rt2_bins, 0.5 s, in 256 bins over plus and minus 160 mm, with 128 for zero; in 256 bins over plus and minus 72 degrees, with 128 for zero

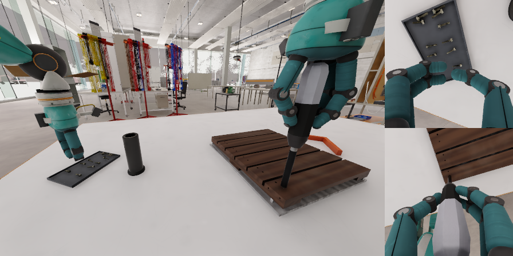R 387 -203 190, 0 -3 -100, 0 -100 3, 19, tips 0 -18 144, 12 18 146, -12 18 146. L 525 289 48, 0 0 -100, -69 -73 0, 6, tips 0 12 129, 12 -11 131, -12 -11 131. Base. Head -4 20. Camera 195 -7 246, 94 -7 -34, -8 -100 0

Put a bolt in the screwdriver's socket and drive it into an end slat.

0 128 128 127 128 128 128 247 128 128 128 128 128 128 128 128 128 128 128 128 128 128 128 242 128 128 128 128 128 128 128 128 128 128 128 128 128 128
